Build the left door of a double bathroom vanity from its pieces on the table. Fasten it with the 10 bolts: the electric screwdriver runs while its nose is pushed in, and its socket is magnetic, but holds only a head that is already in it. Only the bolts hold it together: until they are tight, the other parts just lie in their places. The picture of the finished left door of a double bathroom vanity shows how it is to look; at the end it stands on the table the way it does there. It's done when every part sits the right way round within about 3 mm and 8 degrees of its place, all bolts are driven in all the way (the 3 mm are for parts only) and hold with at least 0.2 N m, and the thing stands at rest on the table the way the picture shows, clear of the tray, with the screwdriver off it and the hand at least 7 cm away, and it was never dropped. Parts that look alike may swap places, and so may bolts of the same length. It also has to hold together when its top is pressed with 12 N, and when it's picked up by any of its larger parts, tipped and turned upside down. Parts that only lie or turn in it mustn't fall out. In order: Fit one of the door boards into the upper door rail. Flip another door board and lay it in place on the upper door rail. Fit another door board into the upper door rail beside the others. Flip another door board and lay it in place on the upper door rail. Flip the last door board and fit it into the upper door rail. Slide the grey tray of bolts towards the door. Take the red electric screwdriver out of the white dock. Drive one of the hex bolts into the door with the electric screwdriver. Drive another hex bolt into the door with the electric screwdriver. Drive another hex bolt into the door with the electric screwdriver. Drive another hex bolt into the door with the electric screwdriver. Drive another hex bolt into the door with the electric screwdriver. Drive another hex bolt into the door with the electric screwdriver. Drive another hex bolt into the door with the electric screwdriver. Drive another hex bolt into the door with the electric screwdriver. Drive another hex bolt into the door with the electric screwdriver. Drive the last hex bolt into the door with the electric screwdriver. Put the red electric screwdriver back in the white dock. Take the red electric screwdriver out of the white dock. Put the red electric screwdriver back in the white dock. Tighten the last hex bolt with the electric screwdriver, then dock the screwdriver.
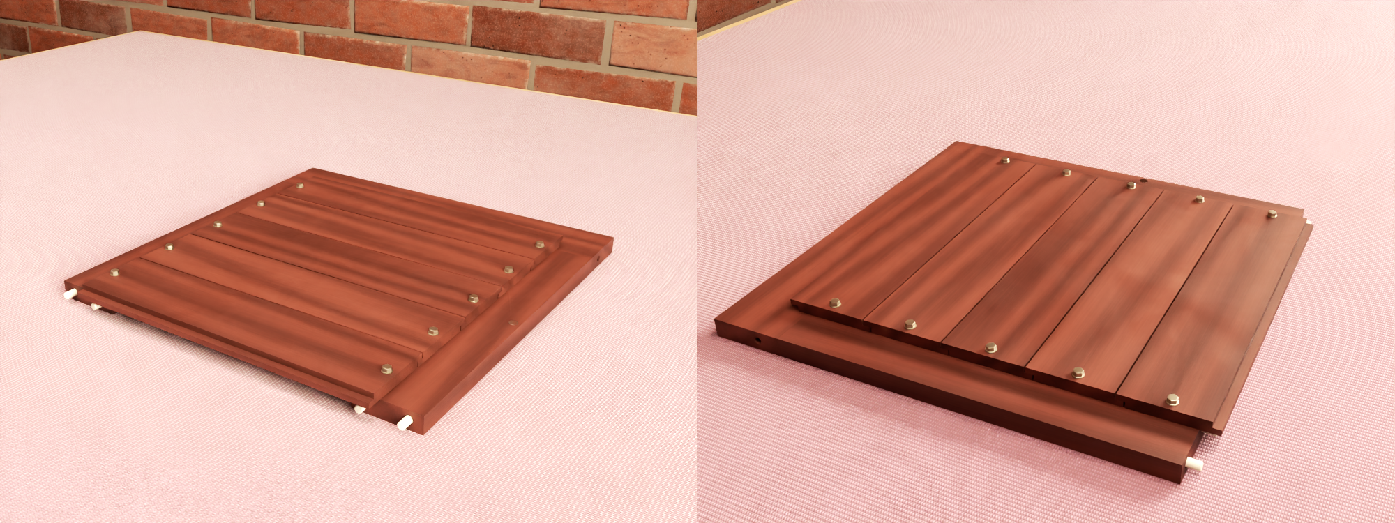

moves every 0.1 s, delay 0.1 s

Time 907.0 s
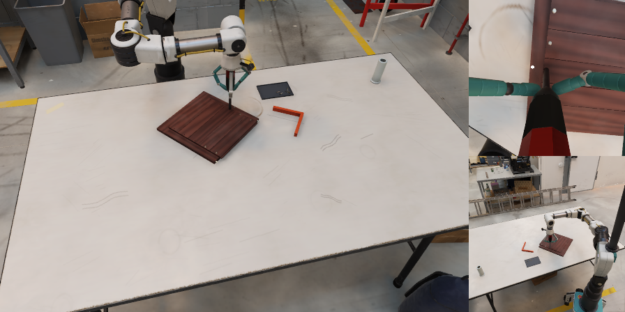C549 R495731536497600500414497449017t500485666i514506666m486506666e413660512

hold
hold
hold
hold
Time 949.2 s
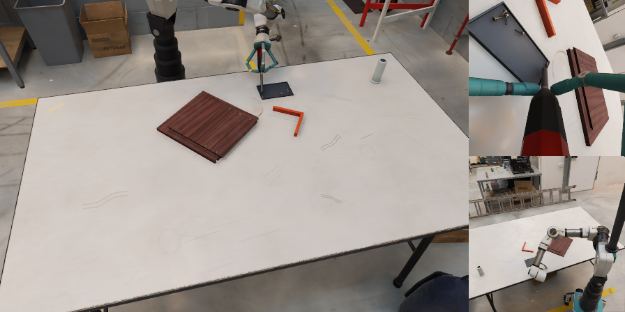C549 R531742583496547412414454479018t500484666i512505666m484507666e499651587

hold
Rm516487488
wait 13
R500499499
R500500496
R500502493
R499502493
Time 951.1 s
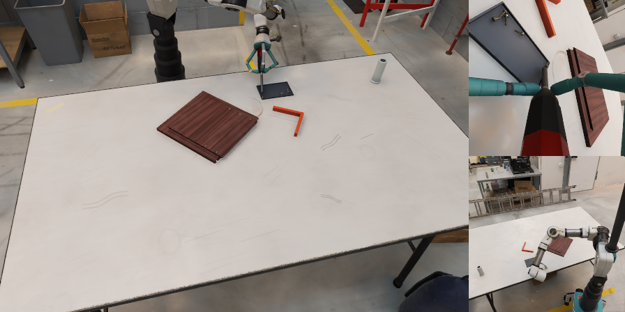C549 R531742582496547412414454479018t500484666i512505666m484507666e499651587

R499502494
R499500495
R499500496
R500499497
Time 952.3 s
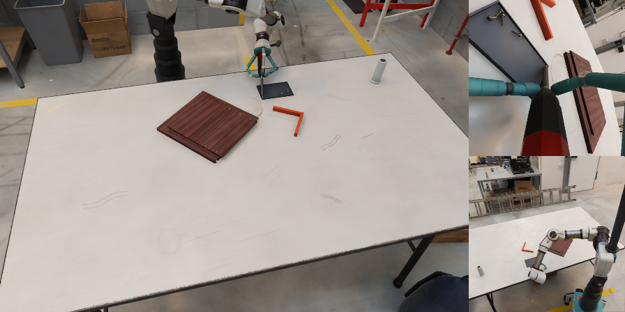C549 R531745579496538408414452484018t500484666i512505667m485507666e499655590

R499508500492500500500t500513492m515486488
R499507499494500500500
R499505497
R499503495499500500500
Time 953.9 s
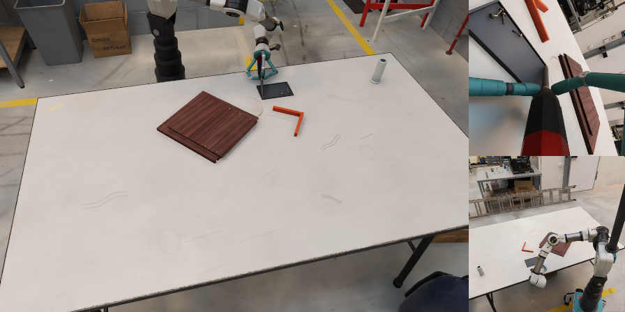C549 R531747580496529404414450489018t500484666i512506667m485506666e500662597

R500477504514501500500t500513493
R500469497524501501500t500514492m515487488
R500463490531501501500
R500460486536500501500t500513492m515488488
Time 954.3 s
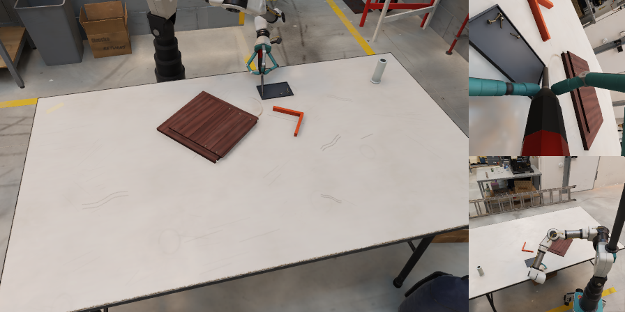C549 R531741581495544410414453482018t500484666i512506667m485506666e500653590

R499461482537500501500
R499463479538500501500
R499466476538501501500
R499469474538501501500
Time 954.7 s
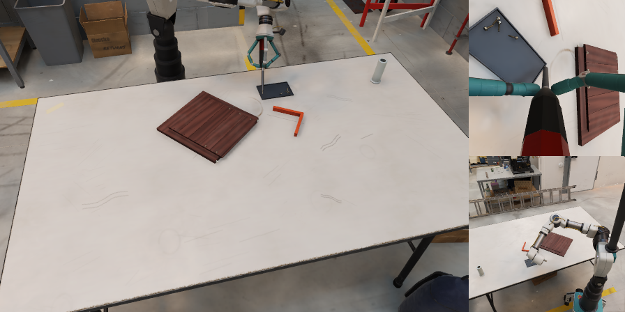C549 R531732576495576435414464464018t500484666i512506667m485507666e490637564

R499473472537500501500
R499476469537500501500
R499479468537500501500
R499483467536500500500
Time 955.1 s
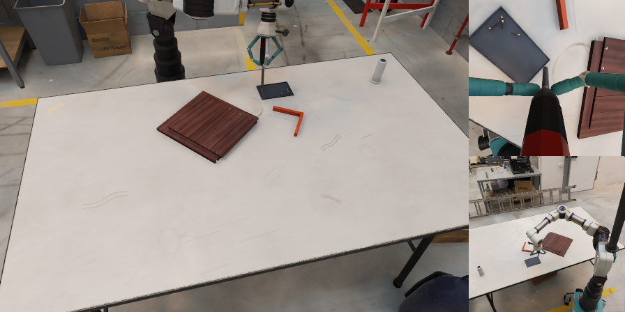C549 R530725570494595471414480453018t500484666i512506667m485507666e471633539

R499487472530500500500
hold
R500495493
hold
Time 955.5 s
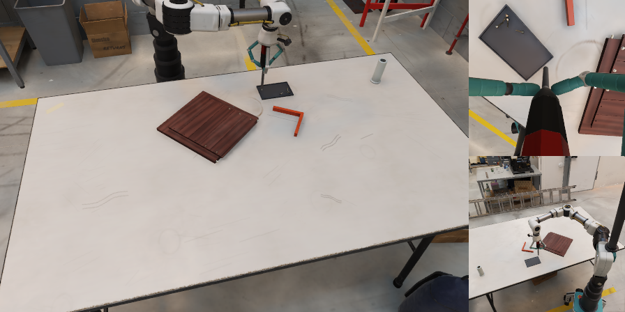C549 R530722563495600501414496449018t500484666i512506667m485507666e455639526

hold
hold
hold
hold
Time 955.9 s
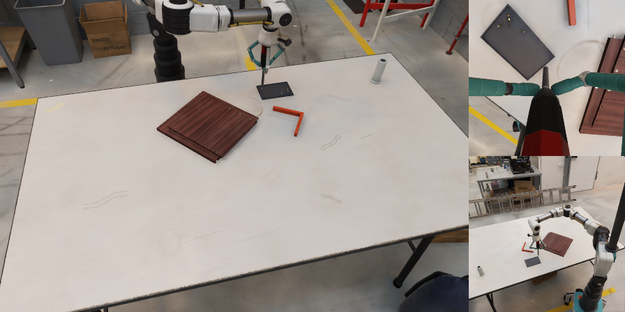C549 R530722564495600502414496449018t500484666i512506667m485507666e454639525

hold
hold
Ri493495495
hold
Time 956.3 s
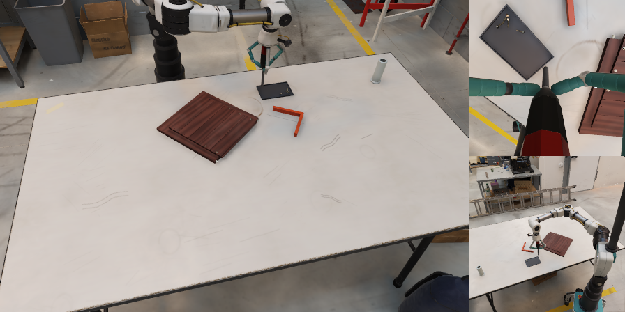C549 R530722563495600502414496449018t500484666i512506667m485507666e454639525

Rm515488488
hold
hold
hold
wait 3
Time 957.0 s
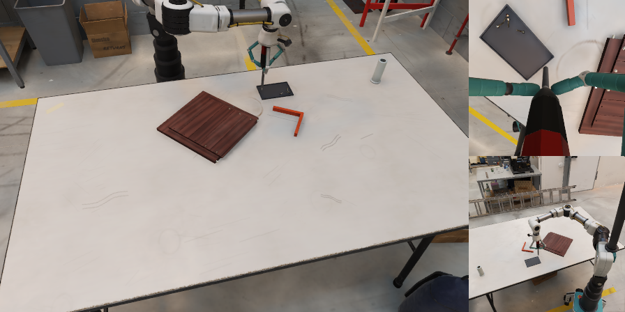C549 R530722563495600502414496449018t500484666i512505667m485507666e454639525

Ri493496495
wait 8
Rm516488488
hold
hold
Rt500514492
hold
R498498500t500513492
R489497493499500499500t500513493m515487488
R478497483498500498500
R465497470498500497500
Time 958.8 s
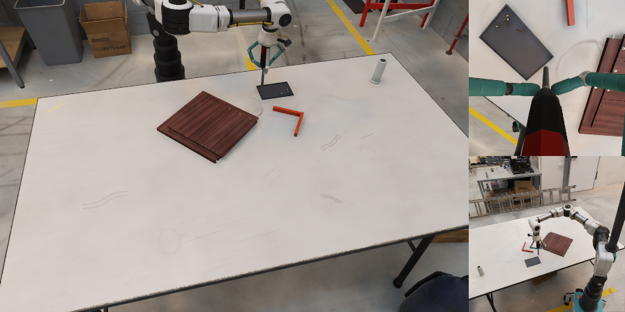C549 R530722563495600501414496449018t500484666i513506667m485507666e453639525

R455497461498500496500t500513492e444499474
R449498455498500496500
R447497454497500496500i492495495
R446498453497500496500
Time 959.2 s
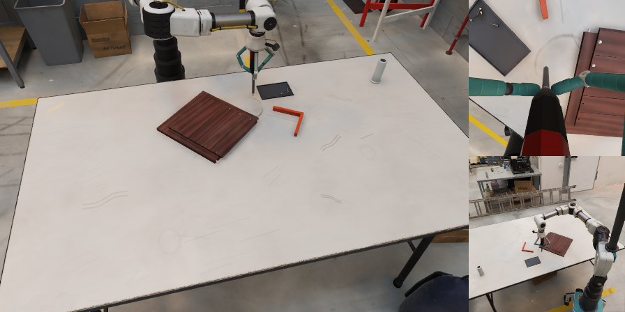C549 R517722551499600499414499449018t500484666i513506667m485507666e437639517

R447497453497500497500
R448498453497500497500
R448498453497500497500
R447499454497500496500
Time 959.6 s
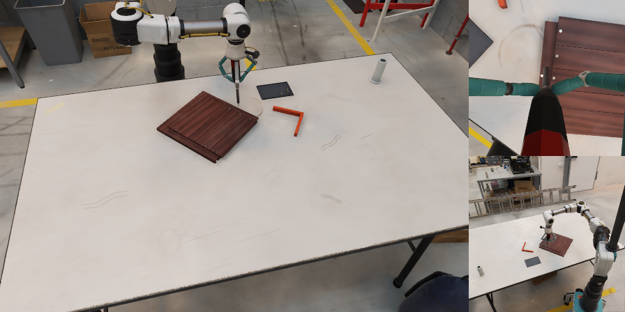C549 R500722536504600496414501449018t500484666i513506667m485507666e414641512

R447498453496500496500
R446498453496500496500
R446497453496500496500
R447498454497501496500e432516515
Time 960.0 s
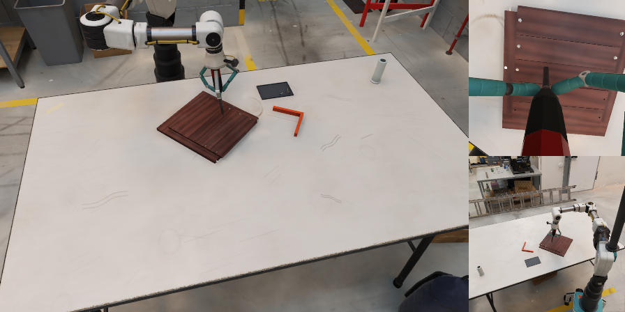C549 R484722521509599492414504449018t500484666i513506667m485507666e390644513

R450498456497500497500
R454498459497500497500e446517518
R458498463497500497500
R462497467
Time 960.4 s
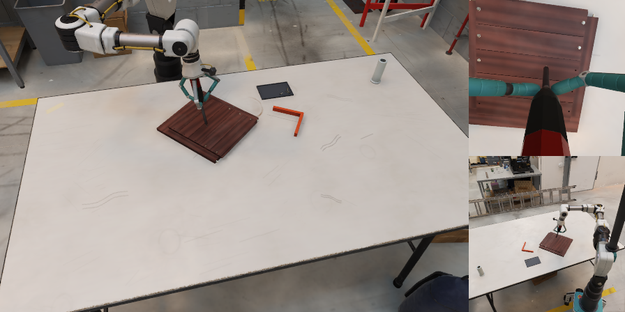C549 R467722506513599489414506449018t500484666i513506667m485507666e370649518

R467497472498500498500e467511516
R476498481
hold
hold
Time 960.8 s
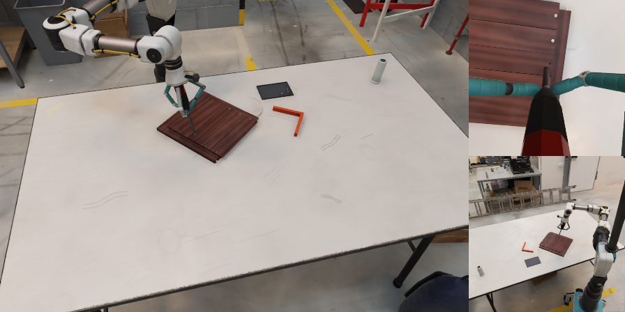C549 R456723495516598487414507449018t500484666i513506667m485507666e357653524

hold
Ri492496495
hold
Rm515488488
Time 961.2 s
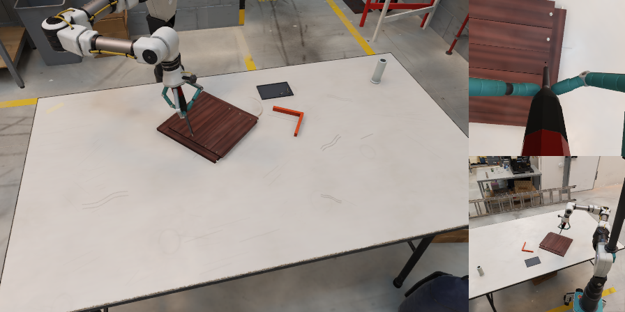C549 R455723495516598487414507449018t500484666i512506667m485507666e357653524

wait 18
R500498501i492495494
R504501499
R508505497501500499500
R509508497m516488488
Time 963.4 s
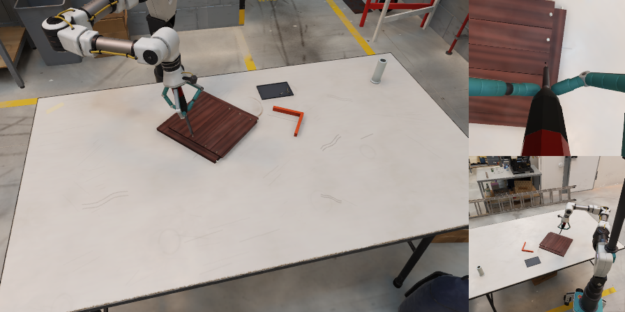C549 R456723494516598487414507449018t500484666i512506666m485507666e358653524

R506508498
hold
R500501501
hold
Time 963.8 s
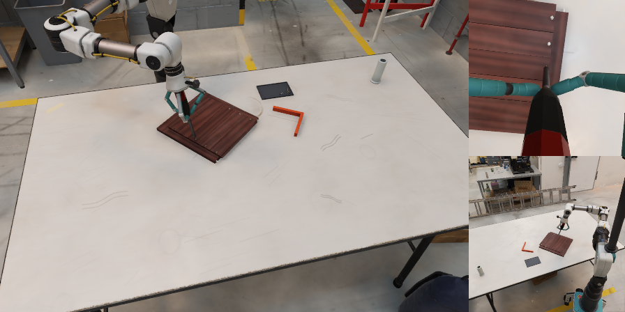C549 R458726493516598488414508449018t500484666i513506666m485507666e359653523

hold
hold
Rt500513493
hold
hold
Rm515488488
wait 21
Ri491496495
hold
hold
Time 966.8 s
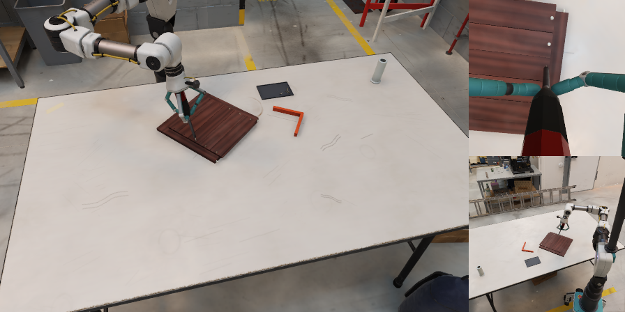C549 R458726493517598488414508449017t500485666i512506666m485507666e359653523

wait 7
R499498502
R498499502
hold
hold
R499499502
R499499502
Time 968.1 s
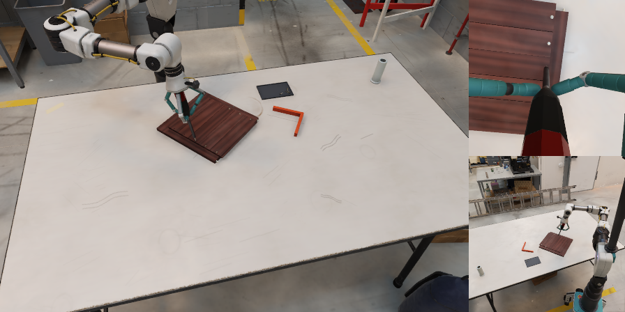C549 R457727493517598487414508449017t500485666i512506666m485507666e359653523

R498499502
R498499502
hold
R498499502i491495494
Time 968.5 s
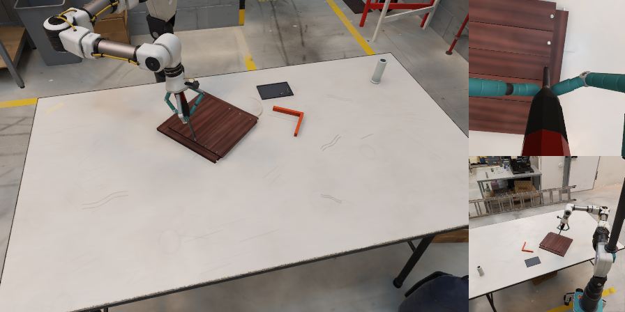C549 R457727494517598487414508449017t500485666i512506666m485507666e359653523

Rm516488488
R498499502
R498498502
R500497502500500502500
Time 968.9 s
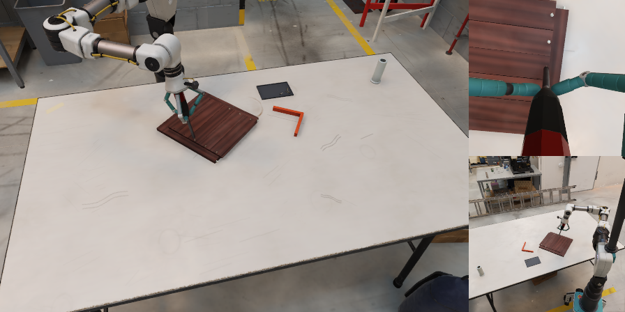C549 R457728494517598488414508449017t500485666i512506666m485507666e359653523

R503496500502501504500
R507496498503501507500
R509497496505501508500
R509497496505500509500
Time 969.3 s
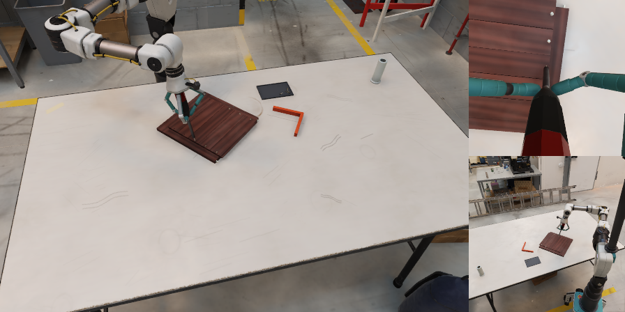C549 R457727493514598489414506450017t500485666i512506666m485507666e361652522

R508497495506500509500
R508497495506500508500
R508498495506500508500
R507498495505500508500
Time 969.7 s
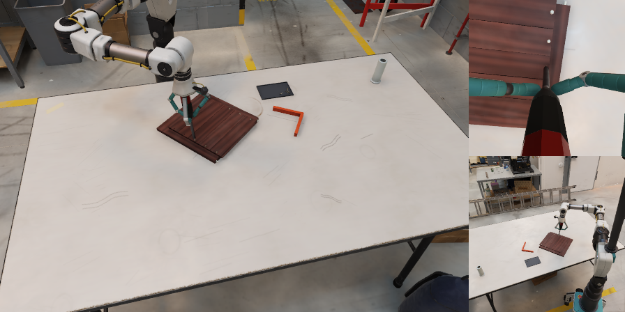C549 R460727492504600496413501450017t500485666i512506666m485507666e371651518

R506499496505500507500
R505500497504500505500
R502501499502500503500
hold
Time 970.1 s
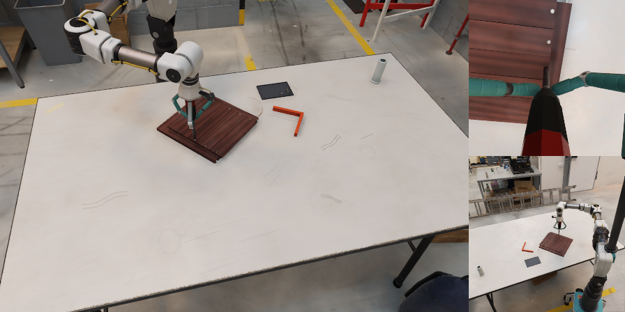C549 R461728490496600503413498450017t500485666i512506666m485507666e380650515

R500500502
hold
R500499501
hold
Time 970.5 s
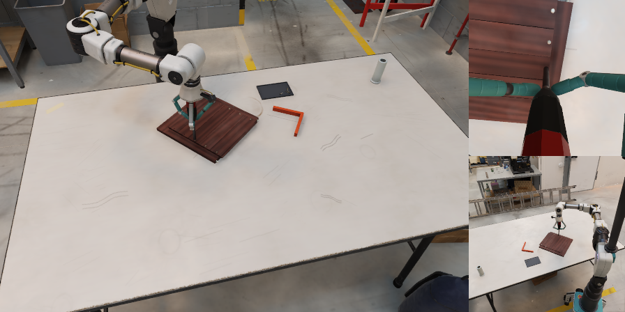C549 R462728490495600503414497450017t500485666i512506666m485507666e380650514

R499499501
hold
hold
hold
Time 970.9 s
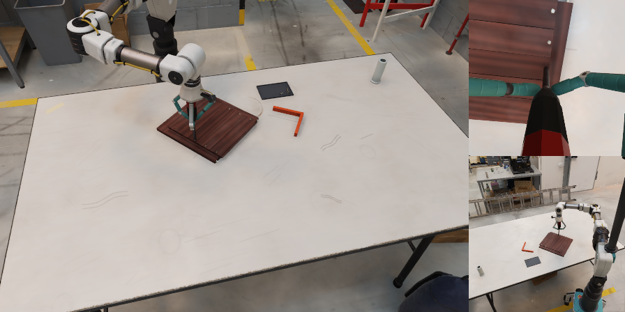C549 R462728490495600503414497450017t500485666i512506666m485507666e380650514

hold
Re500507500
hold
hold
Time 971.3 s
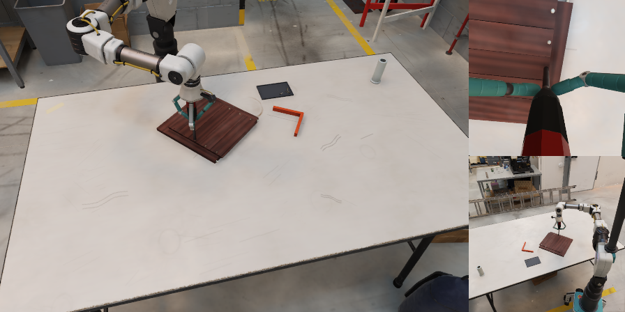C549 R461729490495600503414498450017t500485666i512506666m485507666e380651514

hold
R499499501
hold
hold
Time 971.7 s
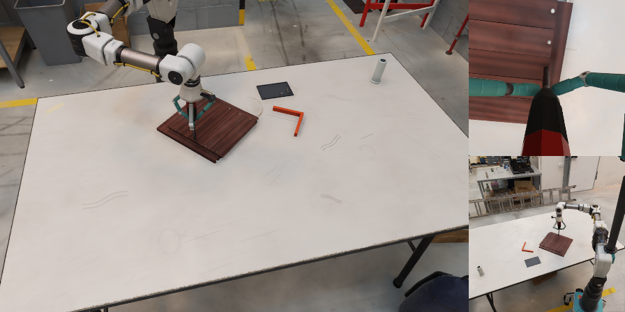C549 R461729490495600503414498450017t500485666i512506666m485507666e380652514

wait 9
Rm516489488
hold
hold
hold
hold
hold
hold
hold
hold
R499501501
R499503501
R499505501
R499505501
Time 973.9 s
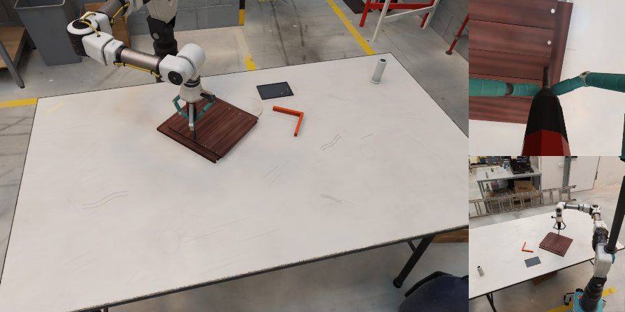C549 R462729490495600503414498450017t500485666i512506666m485507666e380652514

R499505501i492495495
hold
Rm516488488
R500503501
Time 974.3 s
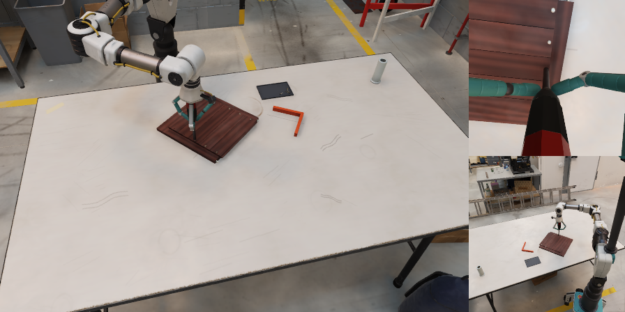C549 R461730490495600503414498450017t500485666i512506666m485507666e380652514

hold
hold
hold
hold
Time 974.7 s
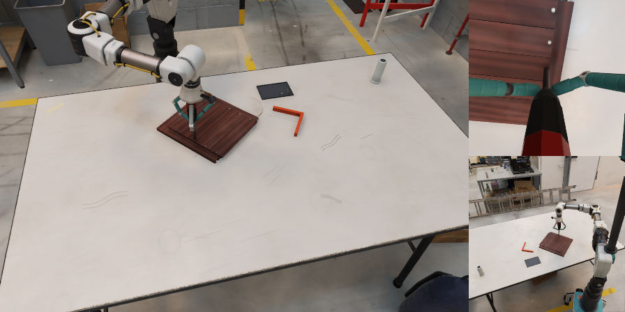C549 R461730491495600503414497450017t500485666i512506666m485507666e380652514

R499503501
hold
hold
hold
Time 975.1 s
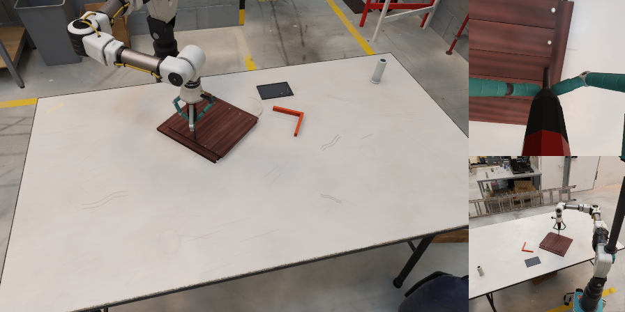C549 R461730491495600503414497450017t500485666i512506666m485507666e380652514

hold
hold
R499503500
hold
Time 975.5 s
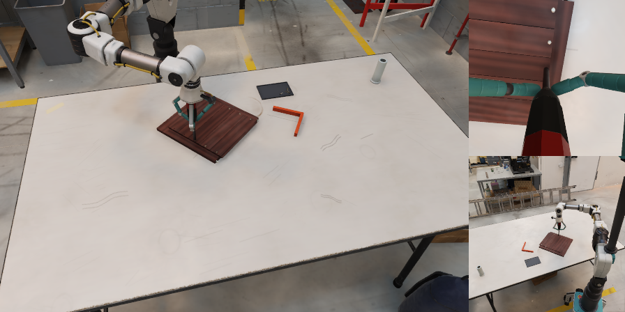C549 R461730491495600503414497450017t500485666i512506666m485507666e380652514

hold
hold
R500503501
hold
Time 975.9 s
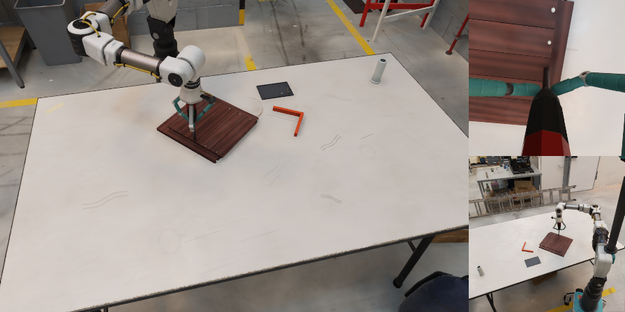C549 R461730490495600503414498450017t500485666i512506666m485507666e380652514

hold
hold
Rm515489488
hold
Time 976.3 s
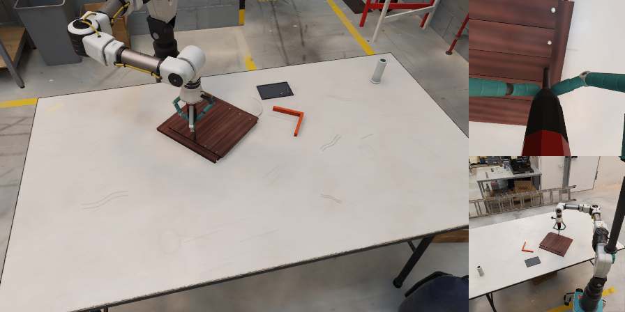C549 R461730490495600503414497450017t500485666i512506666m485507666e380652514

Rm516488488
hold
hold
hold
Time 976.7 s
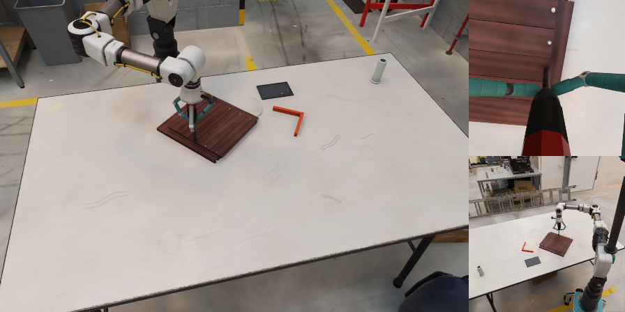C549 R461731490495600503414497450017t500485666i512506666m485507666e380652514

hold
R499503501i491496495
R499504501
R499505501m515489489
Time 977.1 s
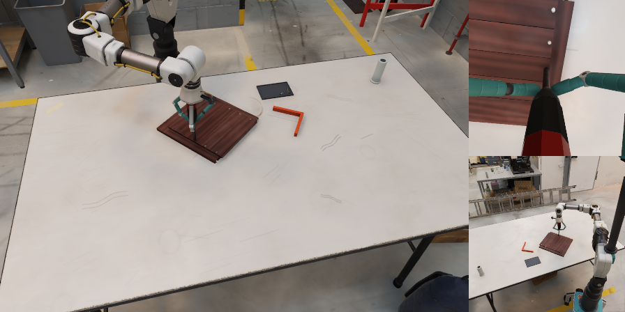C549 R461731490495600503414497450017t500485666i512506666m485507666e380652514

R499505501
Rt500512492
R499505500m516488488
hold
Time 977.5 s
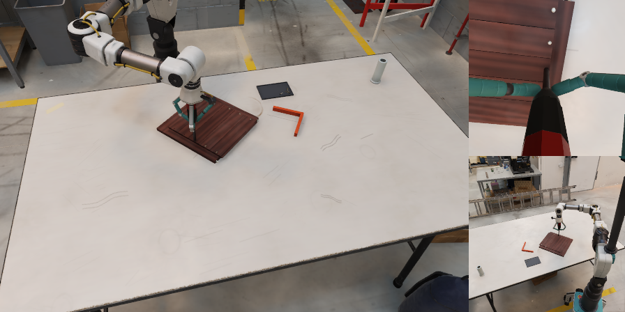C549 R462731491496600503414498450017t500485666i512506666m485507666e380652514

Rt500512493m515489489
hold
Ri492495495
R499505501m516488488
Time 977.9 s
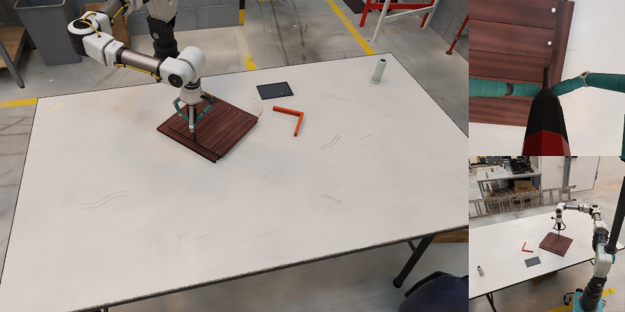C549 R462731490496600503414498450017t500485666i512506666m485507666e380652514

hold
Ri488502495m512483487
Ri487503495m511482488
Rm511483489
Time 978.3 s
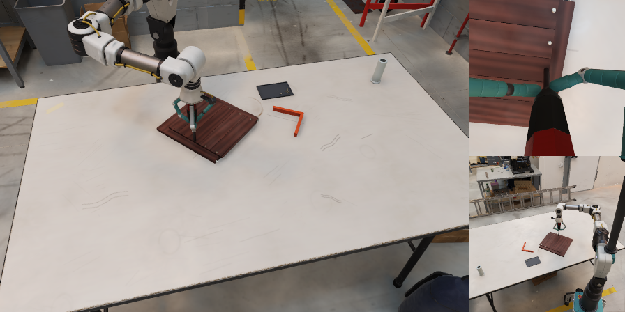C549 R462731491495600503414497449017t500486665i515502666m489511666e380652514

Rm510483489
Ri487503495
hold
R499506501i487503495m511482488
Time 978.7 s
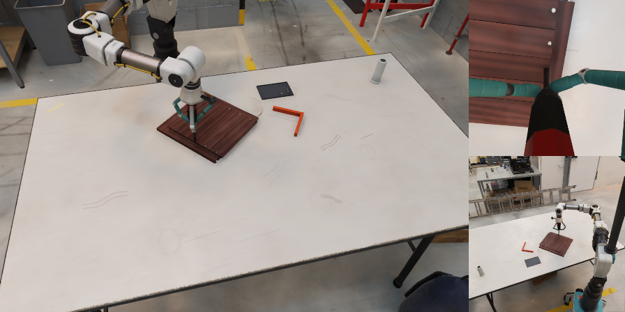C549 R462731490496600503414497450017t500486665i515503666m488510666e380652514

Ri487503495
Rm511482489
Ri487504495
hold
